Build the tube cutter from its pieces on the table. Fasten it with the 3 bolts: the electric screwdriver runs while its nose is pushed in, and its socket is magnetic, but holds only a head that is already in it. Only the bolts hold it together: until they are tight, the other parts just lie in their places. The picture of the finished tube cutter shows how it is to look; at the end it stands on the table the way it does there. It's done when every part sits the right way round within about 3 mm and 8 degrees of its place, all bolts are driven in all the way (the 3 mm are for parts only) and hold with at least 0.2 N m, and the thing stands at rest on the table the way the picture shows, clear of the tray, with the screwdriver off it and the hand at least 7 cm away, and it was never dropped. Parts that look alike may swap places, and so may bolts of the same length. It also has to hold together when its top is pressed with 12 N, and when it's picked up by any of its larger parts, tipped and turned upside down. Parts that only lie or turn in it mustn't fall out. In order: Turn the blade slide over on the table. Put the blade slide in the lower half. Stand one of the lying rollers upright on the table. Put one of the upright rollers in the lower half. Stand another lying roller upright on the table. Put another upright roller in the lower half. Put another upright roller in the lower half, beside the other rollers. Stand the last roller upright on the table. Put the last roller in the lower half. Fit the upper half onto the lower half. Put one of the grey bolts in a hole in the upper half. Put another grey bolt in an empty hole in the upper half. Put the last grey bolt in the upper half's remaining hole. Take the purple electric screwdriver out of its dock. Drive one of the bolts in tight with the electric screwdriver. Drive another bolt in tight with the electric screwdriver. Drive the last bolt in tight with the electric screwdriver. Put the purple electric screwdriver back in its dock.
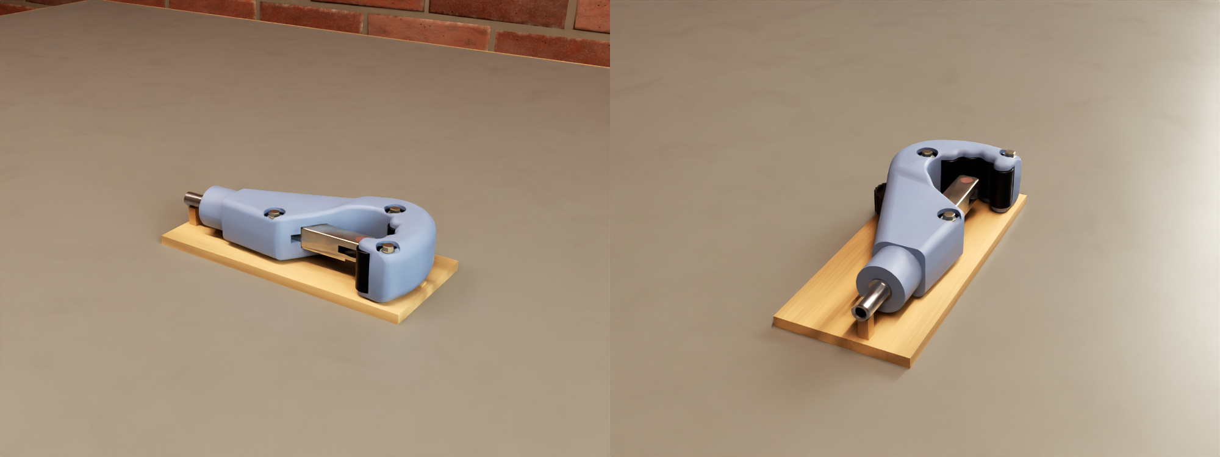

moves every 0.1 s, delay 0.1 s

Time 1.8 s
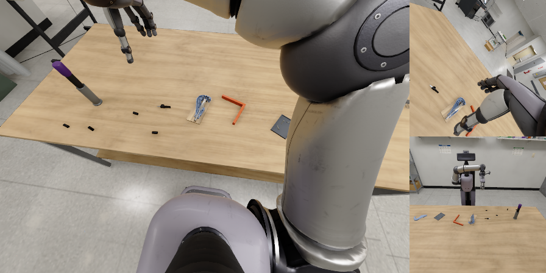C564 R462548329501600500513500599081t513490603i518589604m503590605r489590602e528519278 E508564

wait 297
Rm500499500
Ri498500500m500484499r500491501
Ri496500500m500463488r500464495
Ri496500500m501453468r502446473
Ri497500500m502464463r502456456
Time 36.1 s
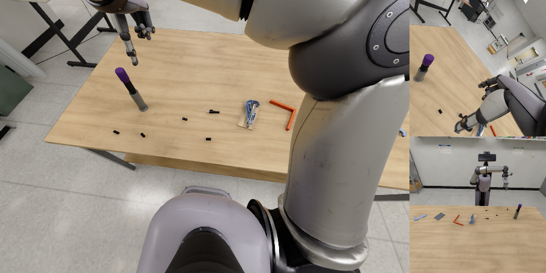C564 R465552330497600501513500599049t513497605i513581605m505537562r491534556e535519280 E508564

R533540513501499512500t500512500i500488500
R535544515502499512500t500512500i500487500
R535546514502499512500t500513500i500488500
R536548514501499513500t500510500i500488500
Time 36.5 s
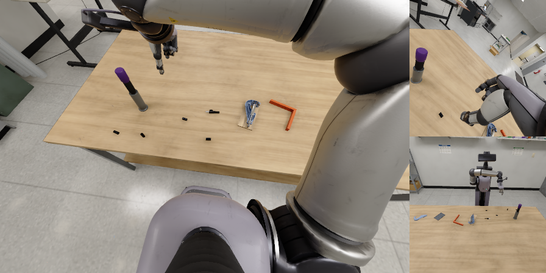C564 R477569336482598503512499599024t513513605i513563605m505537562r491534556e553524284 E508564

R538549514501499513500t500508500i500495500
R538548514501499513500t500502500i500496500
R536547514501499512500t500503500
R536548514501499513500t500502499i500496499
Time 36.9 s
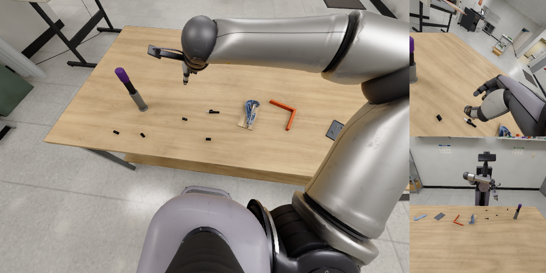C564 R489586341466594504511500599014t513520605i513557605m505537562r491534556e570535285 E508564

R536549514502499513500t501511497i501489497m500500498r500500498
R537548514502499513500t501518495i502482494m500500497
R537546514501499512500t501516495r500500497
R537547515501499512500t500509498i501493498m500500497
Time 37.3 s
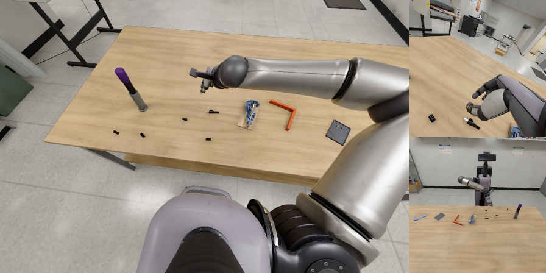C564 R501602346452587504509500600000t514534601i515543601m505537560r491534554e583548282 E508564

R537547516501499513500t499489503i498513504m500500502r500500502e528542488
R535547515501499513500m500500502
R533545513501499512500
R529543511502500510500m500500502
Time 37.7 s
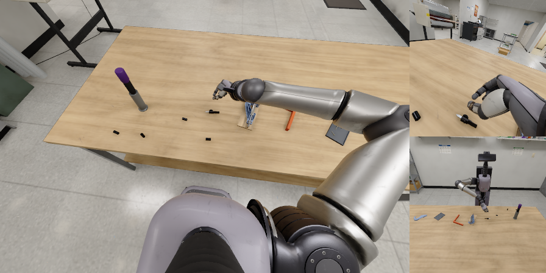C564 R513619352439579504507500600009t513524604i513554605m505537561r491534556e592561279 E508564

R525540510501500509500
R518533508501500506500
R512525505500500504500
R505517502
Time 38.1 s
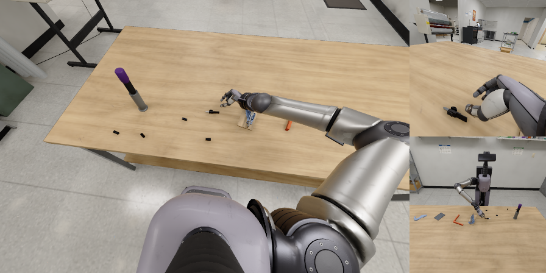C564 R520630355432573505507500600011t513523604i513555605m505537563r491534556e593568278 E508564

R502511500
hold
R499501500
hold
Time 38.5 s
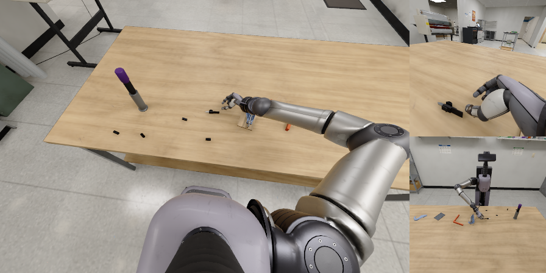C564 R521634355432573505507500600011t513523604i513555605m505537563r491534556e593570278 E508564

hold
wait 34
R498500499
R497502497
R493505494
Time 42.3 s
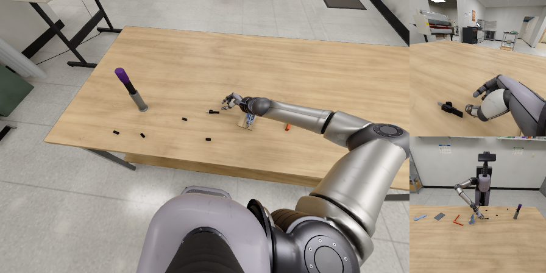C564 R521634355432573505507500600011t513523604i513555605m505537563r491534556e593571278 E508564

R488510490501500500500
R485515488
R486517490
R490515493
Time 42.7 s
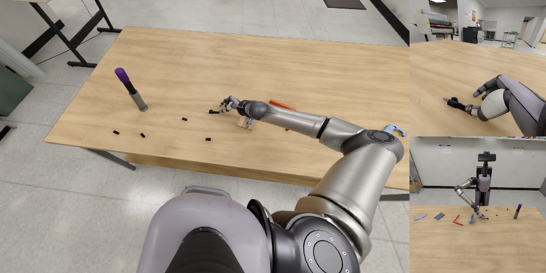C564 R517638352432573505507500600011t513523604i513555605m505537563r491534556e594579277 E508564

R493511496
R497507498
R498503499
hold
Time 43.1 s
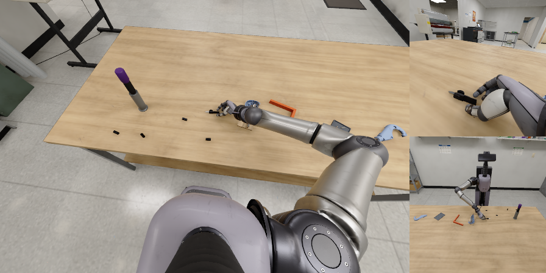C564 R516642351432573505507500600011t513523604i513555605m505537563r491534556e593582277 E508564

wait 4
R499500500
Rt500501501
Rt500505500i500496500
hold
Rt499506500i500495500
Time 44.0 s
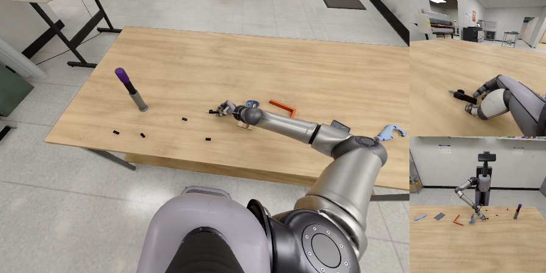C564 R515642351431573505507500600007t513525605i513553605m505537563r491534556e593582277 E508564

Rt499505500i500495500
R499500500t499505500i500495500
Rt499506499i501495500
Rt499506500i501495500
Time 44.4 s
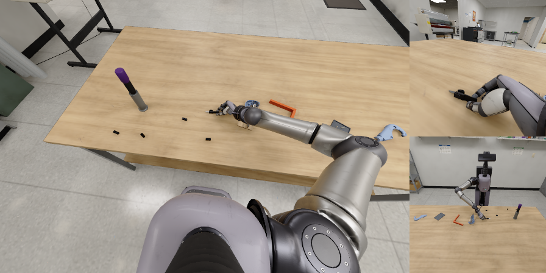C564 R515642351431573505507500600000t514531605i514547606m505537563r491534556e593582277 E508564

Rt499505500i501495500
Rt499505500
Rt499505498i500495498m500500499r500500499
Rt500507497i501493497m500500497r500500497
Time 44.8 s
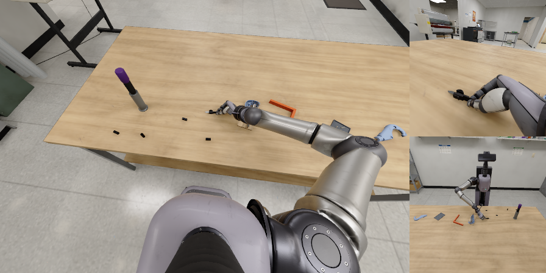C564 R515642351431573505507500600000t514533605i514544606m505537563r491534556e593582277 E508564

Rt499507497i501494498
Rt499508497i501494498m500500497
Rt499508498m500500497r500500498
Ri501493498r500500498
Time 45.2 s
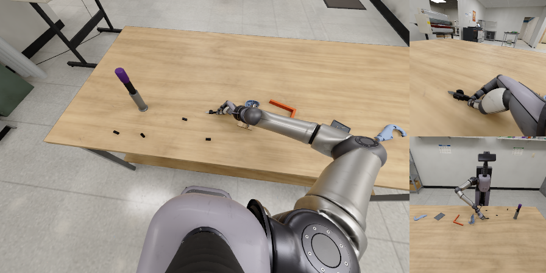C564 R515642351431573505507500600000t514534605i514543605m505537558r491534552e593582277 E508564

Rm500500497r500500498
R499499500500500498500r500501498
R498497500500500495500
R497492500499500488500e497489507
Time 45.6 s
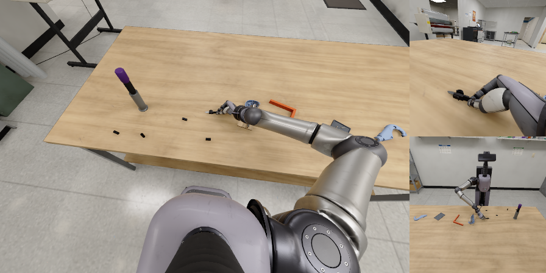C564 R515642351434575505507499600000t513534605i514543606m505537556r491535550e593581277 E508564

R496486500498500480500
R495482500498500474500
R495481499498500472500
R495482499498500471500
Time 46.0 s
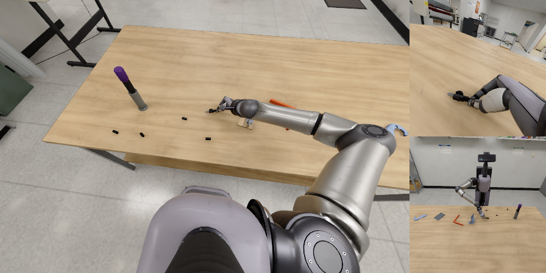C564 R515636351455589504507499600000t513534605i514543606m505537556r491535550e589571282 E508564

R496484500497500470500t501508498e474471522
R495485500497500470500
R494487500497500470500t501508497
R494487500498500471500
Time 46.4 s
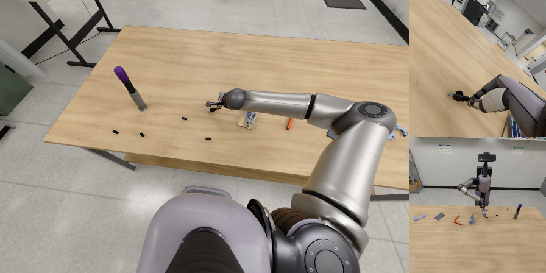C564 R515631351489599501507500600000t513534605i514543606m505537556r491535550e579562290 E508564

R495488500498500470500
R494490500498500470500e458484519
R494492500498500470500
R494494500498500471500
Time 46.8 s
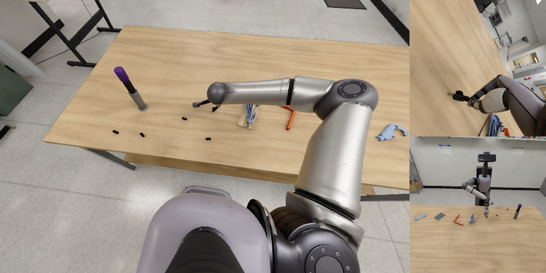C564 R515628351525597499507500600000t513534605i514543606m505537556r491535550e565556297 E508564

R494495500498500470500
R494496500498500470500
R495498499498500471500
R496500499498500472500
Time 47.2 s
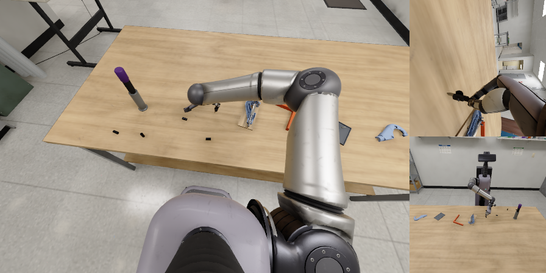C565 R515626351557582496507499600000t513534605i514543606m505537556r491535550e548554301 E508564

R496502499498500472500
R495503500498500474500
R494504500498500477500
R491506500499500486500
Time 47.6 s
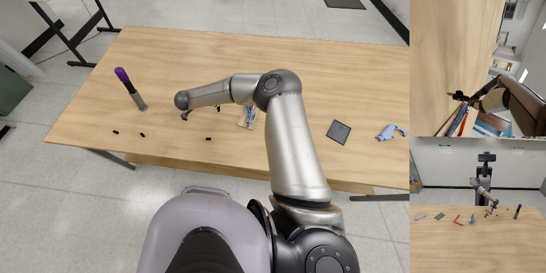C565 R514626351582557494507500600000t513534605i514543606m505537556r491535550e534557302 E508564

R487509500500500497500
R483511500501500508500t501508498
R480512501501500515500
R481514500501500518500t503507498
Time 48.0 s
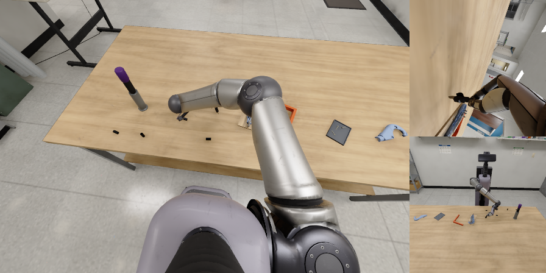C564 R509630351578562495507500600000t512534605i514543605m505537556r491535550e530561302 E508564

R482513501502500520500
R485515500502500521500e517507503
R488517500502500521500
R492516500502500518500t501507498i501495498
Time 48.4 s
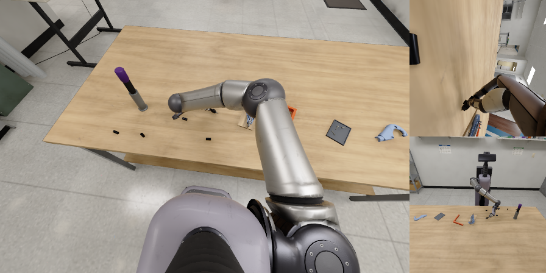C564 R502638352559581496508500600000t514535605i514542605m505537556r491535550e534564303 E508564

R495512500501500514500
R497506500501500508500
Ri500497499
hold
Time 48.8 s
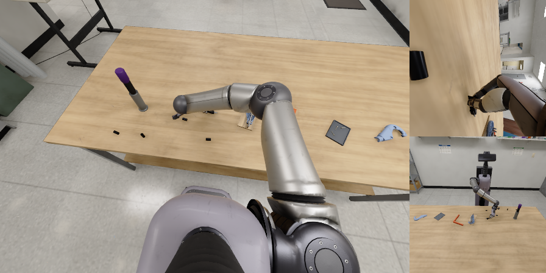C564 R501641352551586497508499600000t514534605i514540605m505537556r491535550e538565303 E508564

Ri500498499
hold
hold
hold
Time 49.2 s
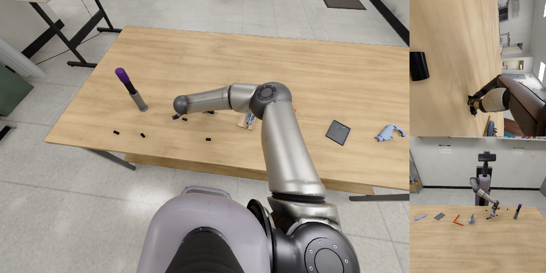C564 R501641352551586497507499600000t514535605i514541605m505537556r491535550e538565303 E508564

hold
R499501500
R499502500
R499503500
R500503500
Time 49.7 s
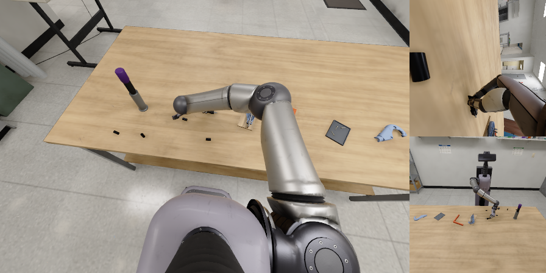C564 R501641352551586497507499600000t514535605i514541605m505537556r491535550e537566303 E508564

R500502499t500507497
R500499499
hold
hold
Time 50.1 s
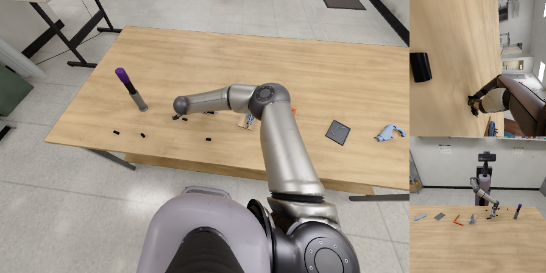C565 R501641352551586497507499600000t514535605i514541605m505537556r491535550e537566303 E508564

hold
hold
hold
hold
Rt500504499i500499500
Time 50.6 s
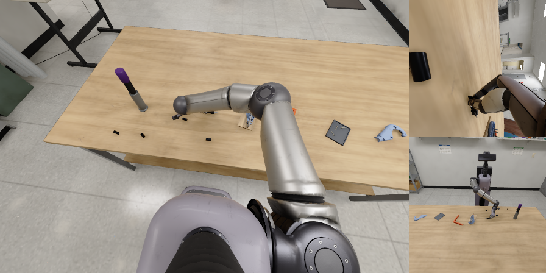C565 R501641352551586497507499600000t514535604i514541605m505537556r491535550e537566303 E508564

Rt500501500i500499500
Rt500499500i500501500
Rt500498500i500502501
Rt500496500i499504501
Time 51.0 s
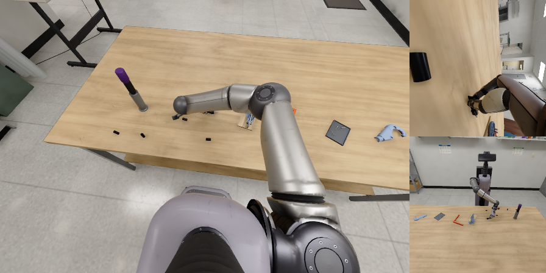C565 R501641352551586497507499600000t514532605i514541605m505537556r491535550e537566303 E508564

Rt500494499i499508501m500500501r500500501
Rt500487499i498518501m500500504r500499503
Rt499491500i498516501m500500505r500499504
Rt499496500i499510499m500500504r500499504
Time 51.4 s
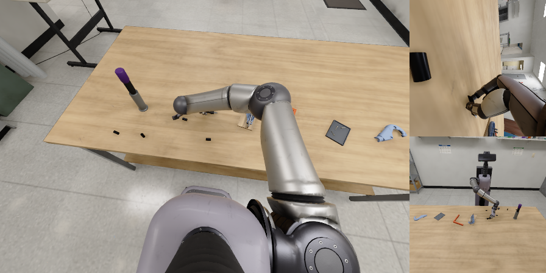C565 R501641352551586497507499600011t513523604i513554607m505537559r491534552e537566303 E508564

Ri500502499
Ri500499499m500500502
Rr500500501
Ri500499500
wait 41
R499498500
R498494500500500502500
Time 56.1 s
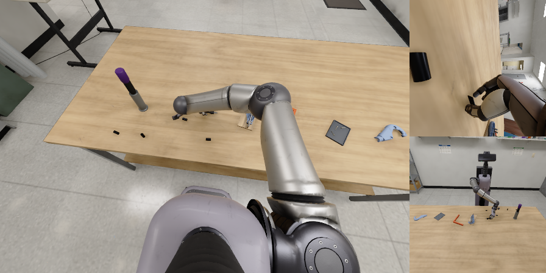C565 R501641352551586497507499600011t513523604i513556606m505537562r491534555e537566303 E508564

R496490500500500504500
R498486499501500508500
R500483499501500513500
R503479499501500517500
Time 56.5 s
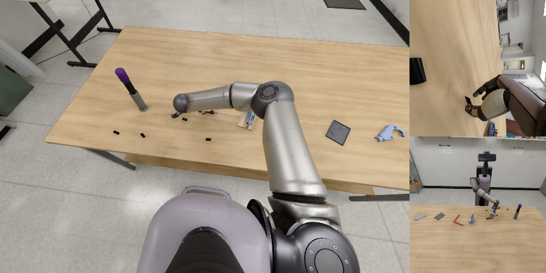C565 R500637352543590497507499600011t513523604i513556606m505537562r491534555e541563303 E508564

R504474499501500519500
R504467499501500517500
R503459499501500512500
R501454499501500507500
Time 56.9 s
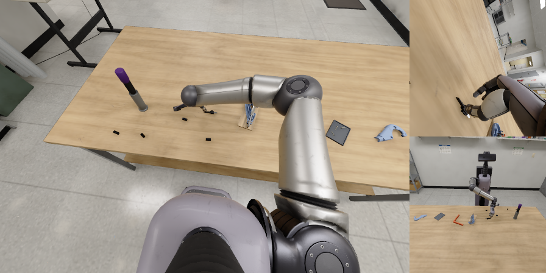C565 R500629352526597498507500600011t513523604i513556606m505537562r491534555e553557300 E508564

R500453499
R500460500500500501500e507484494
R500472500
R500484500
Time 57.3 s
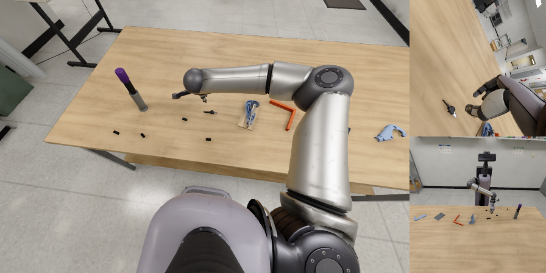C564 R500614352521598499507500600011t513523604i513556606m505537562r491534555e556551298 E508564

hold
hold
hold
hold
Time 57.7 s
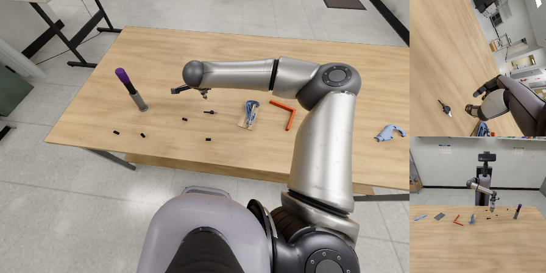C564 R501612352521598499507500600011t513523604i513556606m505537562r491534555e556550298 E508564

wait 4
R501500500502500501500
R505501503506500502500e505493496
R513503507512500504500e510485491
R520504508516500508500e514476486
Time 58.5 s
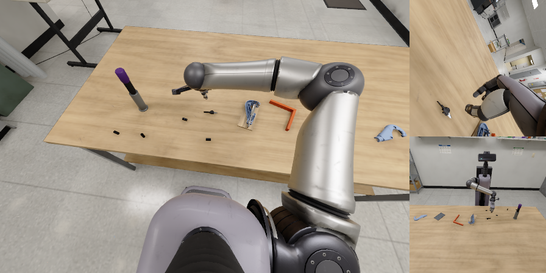C565 R502612353519598505507494600011t513523604i513556606m505537562r491534555e558548297 E508564

R526507503516499511500e518473482
R527509496513498512500e519473480
R523509491507497511500e516479482
R514506492503498508500
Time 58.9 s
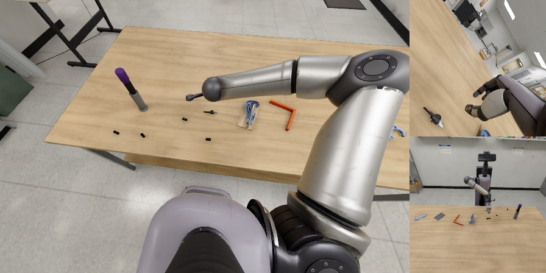C564 R511615354506598521507478597011t513523604i513556606m505537562r491534555e564539291 E508564

R506503495e505493494
hold
hold
hold
